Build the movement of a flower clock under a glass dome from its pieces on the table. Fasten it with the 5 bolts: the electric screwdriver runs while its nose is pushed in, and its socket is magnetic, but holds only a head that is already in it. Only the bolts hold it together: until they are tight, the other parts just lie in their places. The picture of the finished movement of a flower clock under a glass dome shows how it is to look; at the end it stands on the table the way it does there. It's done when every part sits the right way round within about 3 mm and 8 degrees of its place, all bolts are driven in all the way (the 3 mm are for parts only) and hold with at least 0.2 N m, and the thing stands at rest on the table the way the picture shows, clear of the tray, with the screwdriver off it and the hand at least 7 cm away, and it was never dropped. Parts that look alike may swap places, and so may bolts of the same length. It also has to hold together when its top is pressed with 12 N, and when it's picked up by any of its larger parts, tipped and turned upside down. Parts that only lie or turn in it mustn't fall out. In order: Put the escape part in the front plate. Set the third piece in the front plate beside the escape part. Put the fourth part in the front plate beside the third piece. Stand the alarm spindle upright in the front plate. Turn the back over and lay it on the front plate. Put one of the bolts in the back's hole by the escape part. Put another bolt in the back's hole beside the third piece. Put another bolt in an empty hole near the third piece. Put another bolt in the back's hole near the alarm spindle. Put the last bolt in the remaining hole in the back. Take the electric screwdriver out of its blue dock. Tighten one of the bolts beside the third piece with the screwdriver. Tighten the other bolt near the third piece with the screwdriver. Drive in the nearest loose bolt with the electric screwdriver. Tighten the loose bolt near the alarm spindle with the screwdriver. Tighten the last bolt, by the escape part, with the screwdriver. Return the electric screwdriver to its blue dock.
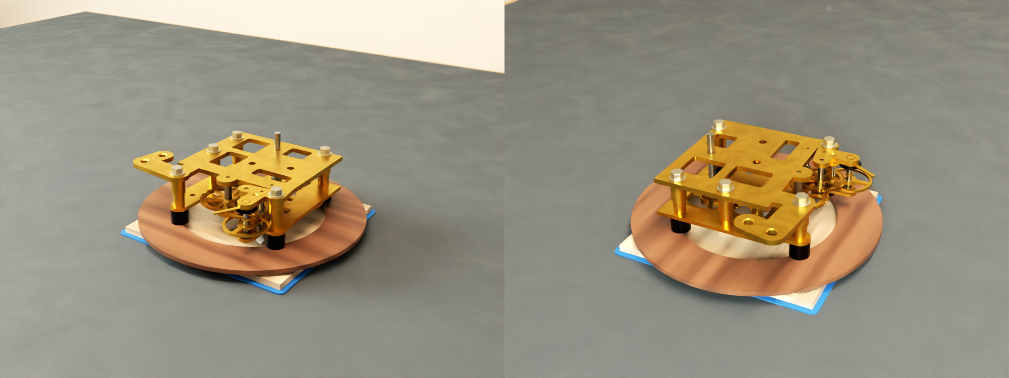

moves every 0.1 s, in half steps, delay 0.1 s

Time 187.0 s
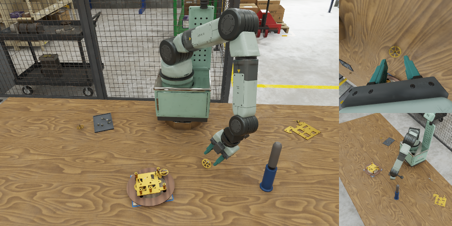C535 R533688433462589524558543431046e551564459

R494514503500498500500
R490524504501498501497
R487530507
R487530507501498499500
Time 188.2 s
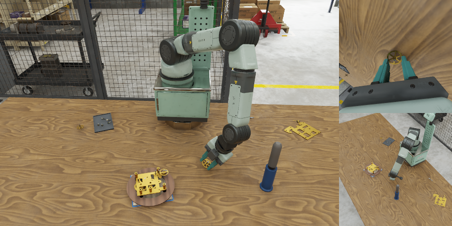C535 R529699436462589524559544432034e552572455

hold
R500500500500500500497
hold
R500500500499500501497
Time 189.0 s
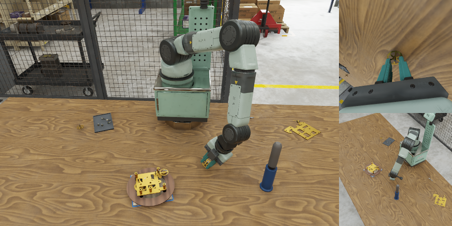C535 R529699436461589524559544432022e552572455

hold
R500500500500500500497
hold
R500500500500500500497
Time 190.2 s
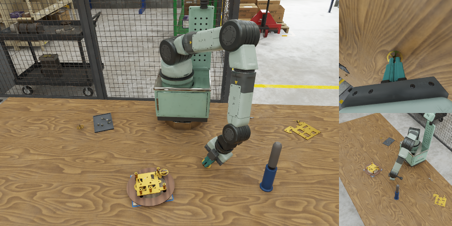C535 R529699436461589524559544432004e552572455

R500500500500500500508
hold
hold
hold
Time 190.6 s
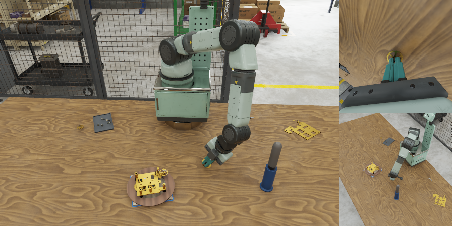C535 R529699436461589524559544432005e552572455

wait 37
R500500500500500500506
R500494500
R500484500
R500470500
R499456499499502499500
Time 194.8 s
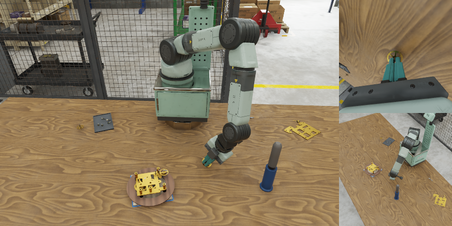C535 R529697436462589524559544432004e552571456

R489448495497508497500
R476448490494516497500
R464458485490524496500
R456468479489532495500
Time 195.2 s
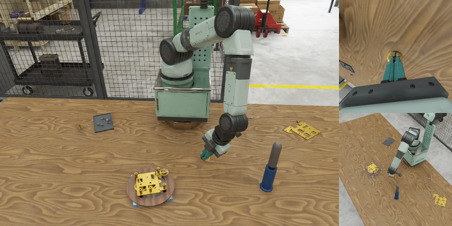C535 R525686434466591523552539424004e546560458

R449476475487536493500
R447480477487534493500
R444484477486534495500
R444486474484534493500
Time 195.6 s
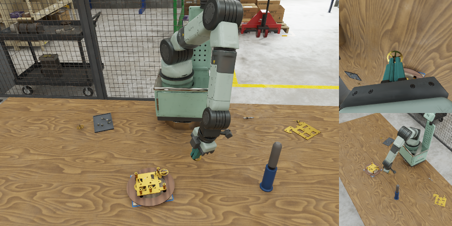C535 R513681429476595522533529410004e535554456

R444486474484534493500
R444486474484536493500
R446488475487534493500
R442490474487534493500
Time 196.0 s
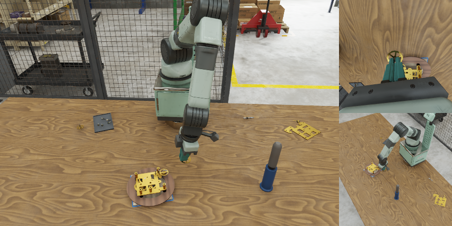C535 R502679424486598516510518402004e523551454

R444492474486534492500
R444492474484536493500
R442494471484536493500
R440498473486534495500
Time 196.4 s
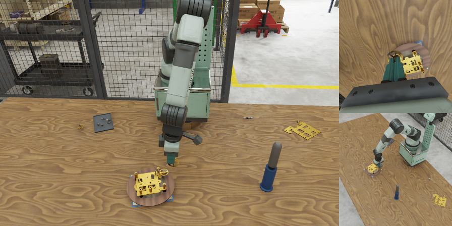C535 R491677419494599510488509401004e514550453

R443508475486532495500
R452520478489528495500
R466536484491520494500
R483550492494512497500
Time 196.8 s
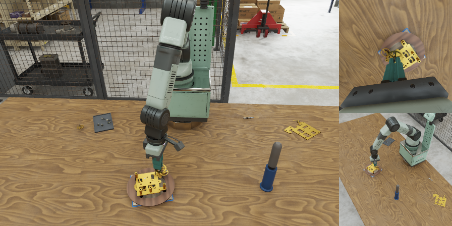C535 R480681414500600501466501406004e500552450

R494550497
R499538499
R500526500
R499518499
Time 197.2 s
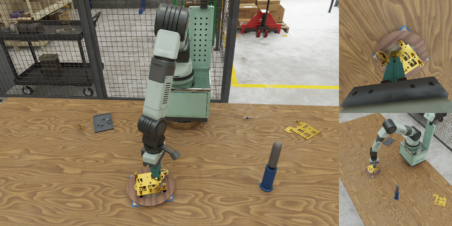C535 R479689413500600500464500407004e498557447

R500514500
R500508500
R500504500
hold
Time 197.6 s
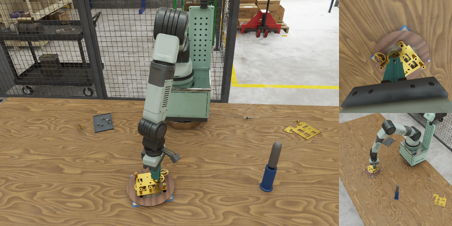C535 R479691413500600500464500407004e497559445

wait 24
R500502500
R500504500
R500504500
R500504500
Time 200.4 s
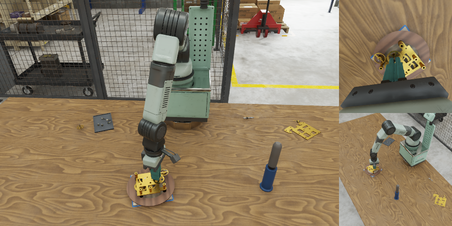C535 R479692413500600500464500407004e497560445

R500504500
hold
R499502501
hold
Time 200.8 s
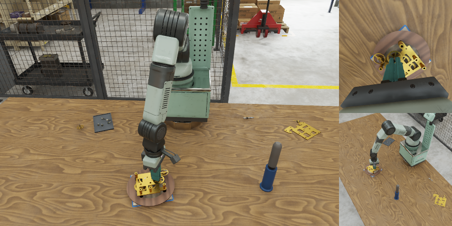C535 R479693413500600500464500407004e497560445

R500502500
hold
hold
R500502500
R500502500501500499500
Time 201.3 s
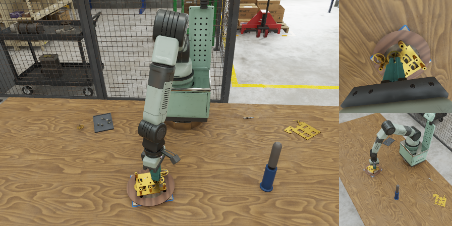C535 R479693413500600500464500407004e496561444

R500502500503500500500
R499500499503500500500
R501502499503500500500
R500502500501500499500
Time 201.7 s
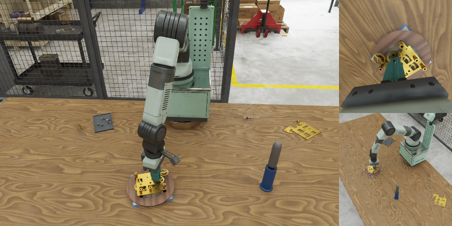C535 R479693413500600502464502407004e497562444

hold
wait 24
R500502500500500500514
R500502500500500500506
hold
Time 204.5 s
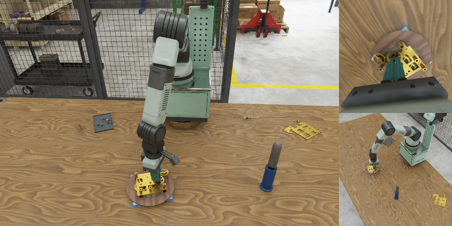C535 R479693413501600502464502407004e497562444

hold
R500498500
R500490500
R500482500
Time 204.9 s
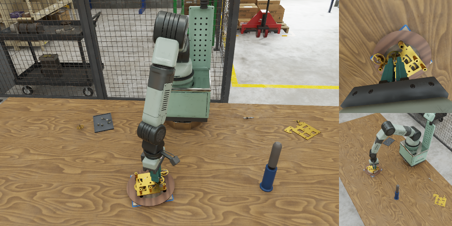C535 R479693413501600502464502407010e497562444

R499476499
R500470500
R500466500
R500468500500500500530
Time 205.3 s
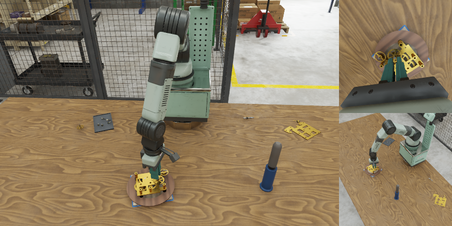C535 R479688413501600502464502407010e498557447

R500474500
R500480500
R500490500
hold
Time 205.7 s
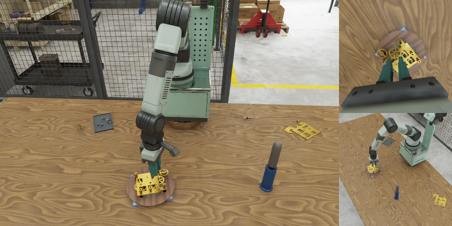C535 R478683413501600502464502407033e499554449

hold
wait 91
R500496500
R500488500
R493482502500498500500
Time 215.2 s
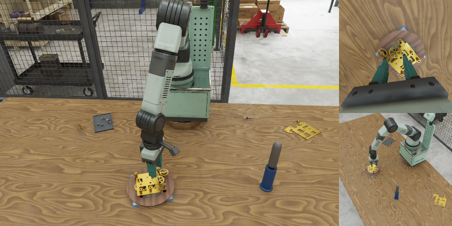C535 R479682413501600502464502407040e499554449

R480478509500494500500
R462480519500490500500
R445484525500486500500
R431490531500480500500
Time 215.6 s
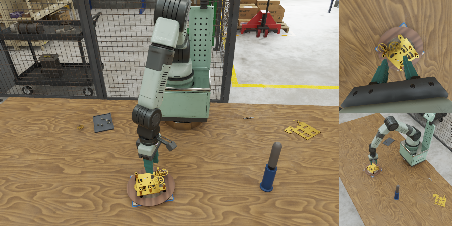C535 R473678416501600502469502405040e495550452

R421492538500476500500
R414492545500476500500
R410494550500474500500
R409496554500474500506
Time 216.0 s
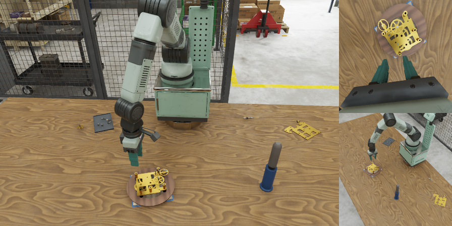C535 R459676422500600502483502401040e485548456

R413496555500474500500
R416498555500474500500
R416500558500474500500e427498544
R418500562500474500500
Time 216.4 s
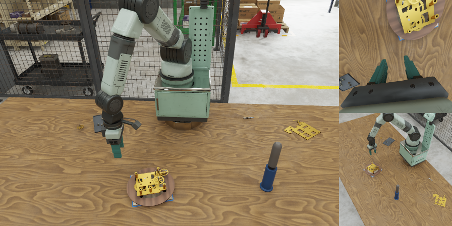C535 R438675435500600502505502400046e466547465

R419500564500474500500
R422500566500474500500
R423502568500474500500
R425502569500474500500
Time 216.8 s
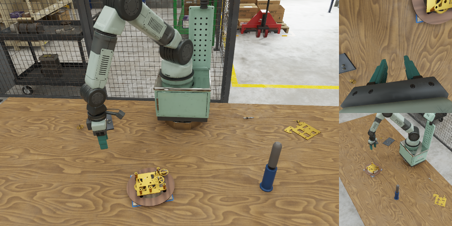C535 R423675447500600501521501402046e456547472

R423502573500474500500
R428502575500474500500
R431504577500474500500
R433504577500474500500
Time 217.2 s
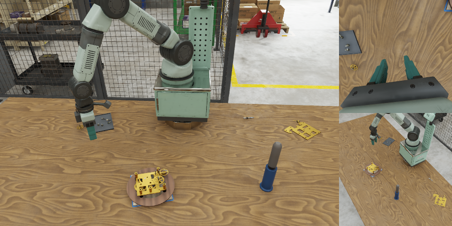C535 R406676464500600501542501409046e442548487

R435504579500474500500
R436504580500474500500
R438506582500474500500
R442508583500474500500
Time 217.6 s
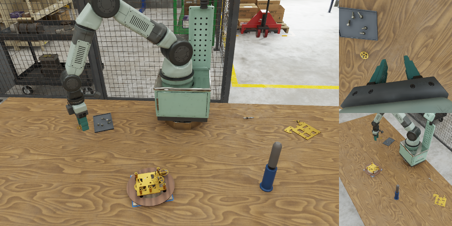C535 R392677481500600501558501419046e433551500

R449510579500474500500
R453512574499478501500
R457516567499480501500
R467520557500484500500
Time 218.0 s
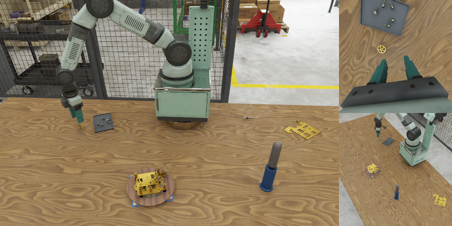C535 R382679497500600500572500430046e427555513

R478526537500488500500
R488528521500494500500
R493526510
R497520503
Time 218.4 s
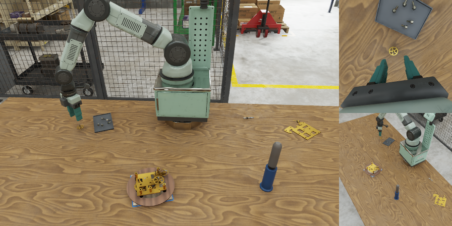C535 R378685504500600500577500436046e424560517

R500516500500500500500
R500512500
hold
hold
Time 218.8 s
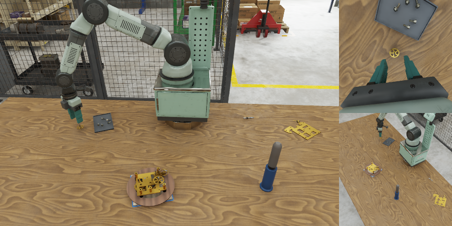C535 R377688504500600500577500436046e423562517

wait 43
R500500500501498501500
R500498500501496501500
R500498500503490503500
R499496501504486504500
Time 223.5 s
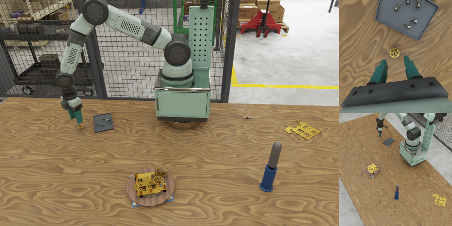C535 R377687504500600501578501437046e423562516

R497496503507482507500
R497494503507476510500
R499494504510470510500
R497494503510468510500
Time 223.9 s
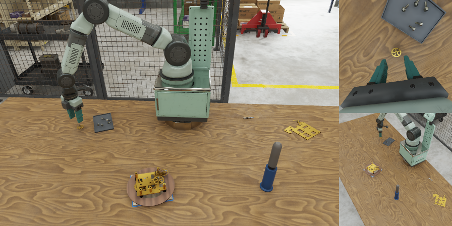C535 R377686505493600505586508450046e425559512

R497494503510466510500
R497492503511464511500
R497492503511462511500
R496492501511462511500
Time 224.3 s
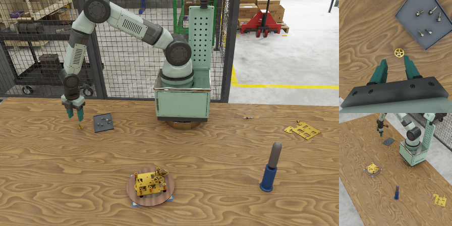C535 R376685506484598510595518474046e427557507

R496492504511464508500
R497492503511464508500
R497494503511464508500
R499494501511462508500
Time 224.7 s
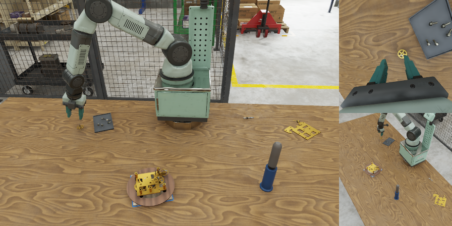C535 R376683506474596512597526502046e430555501

R497492500510462507500
R499494501510462507500
R497494503510464507500
R499496501511464505500
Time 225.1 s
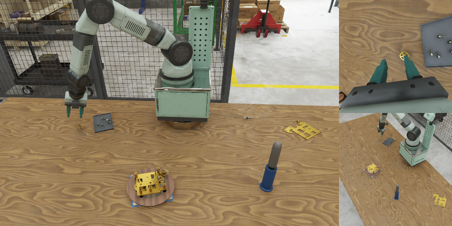C535 R375682507467594511592529528046e432555497

R497496500511462505500
R499498499510462504500
R497496500510462504500
R500496500510462504500
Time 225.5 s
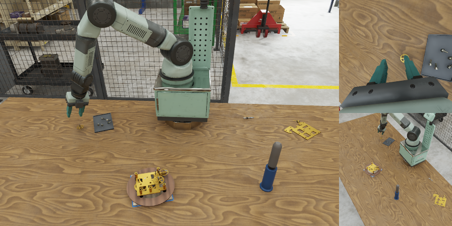C535 R375681507460591508578529556046e435556488

R500498500510462504500
R499500499510462504500
R500500500511462503500
R500500500511462503500
